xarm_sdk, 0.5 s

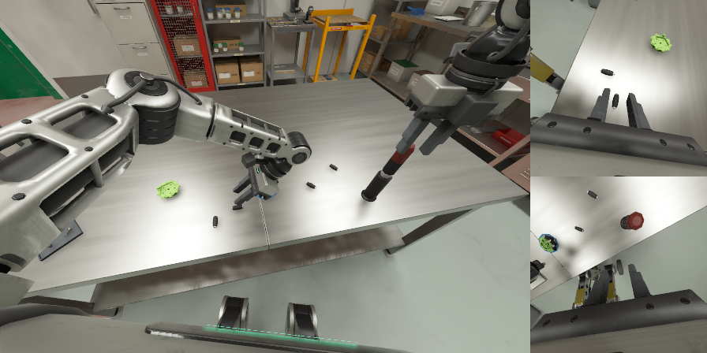R 405 -260 269, 0 0 -100, 0 -100 0, 34. L 391 106 75, -20 68 -71, 96 29 0, 30. Base. Head 5 50. Camera 117 7 495, 64 6 -77, 9 -100 0
right.set_servo_cartesian([404.8, -259.6, 269.1, 179.9, 0.0, 0.0])
right.set_gripper_position(266)
left.set_servo_cartesian([390.7, 105.9, 75.2, -180.0, -45.0, 106.8])
left.set_gripper_position(232)
base.move(0.0, 0.0, 0.0)
head.move(5.0, 50.1)

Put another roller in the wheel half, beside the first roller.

right.set_servo_cartesian([404.9, -259.5, 269.5, 179.9, 0.0, 0.0])
left.set_servo_cartesian([374.9, 131.2, 84.2, -180.1, -44.9, 137.3])
left.set_gripper_position(246)
